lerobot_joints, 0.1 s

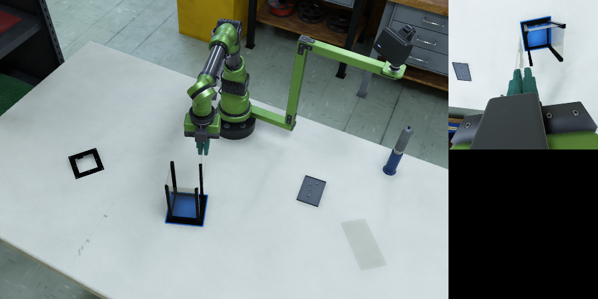R joints -10 15 4 74 -37 111 -44, 408 97 322, 0 0 -100, 38 -92 0, 6. Camera 1149 536 1326, -58 -29 -76, -46 89 1
{"j1.pos": -10.4, "j2.pos": 15.5, "j3.pos": 4.0, "j4.pos": 73.7, "j5.pos": -37.0, "j6.pos": 110.7, "j7.pos": -44.2, "grip.pos": 6}

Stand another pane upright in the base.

{"j1.pos": -8.6, "j2.pos": 14.7, "j3.pos": 5.0, "j4.pos": 72.9, "j5.pos": -38.6, "j6.pos": 112.8, "j7.pos": -57.7, "grip.pos": 0}
